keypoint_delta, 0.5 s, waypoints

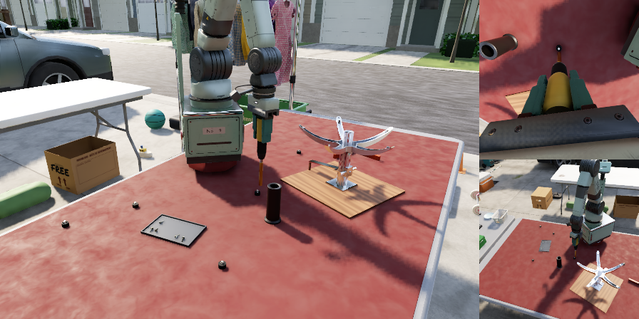R 72 348 986, 0 100 0, -52 0 86, 34. Camera 548, 0 40 92, 100 -1 0

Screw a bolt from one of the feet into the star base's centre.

R498504499482500529518500470
